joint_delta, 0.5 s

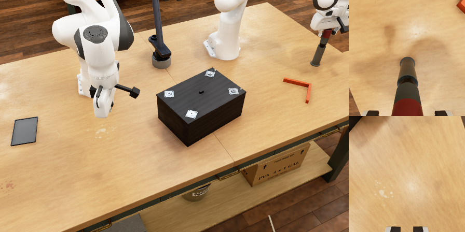R joints 4 -17 -8 150 -3 47 -62, 470 -391 250, 0 0 -100, 87 -50 0, 13. L joints -31 1 -22 142 4 36 -66, 351 737 186, 3 0 -100, -18 -98 -1, 60. Camera 1279 -528 998, -64 30 -71, 43 91 0

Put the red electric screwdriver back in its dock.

L498463498492476542516500
